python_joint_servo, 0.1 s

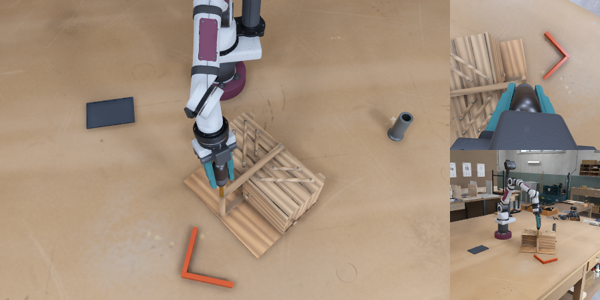R joints 9 25 86 -12 69 -52, 471 -48 239, 19 8 -98, 36 -93 -1, 33. Camera 879 -82 1090, -49 5 -87, 13 99 -1
arm.servo_j([0.156, 0.440, 1.495, -0.207, 1.200, -0.911])
arm.gripper.move(0.033)

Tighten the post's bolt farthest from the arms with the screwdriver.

arm.servo_j([0.154, 0.448, 1.505, -0.205, 1.182, -0.903])
arm.gripper.move(0.000)
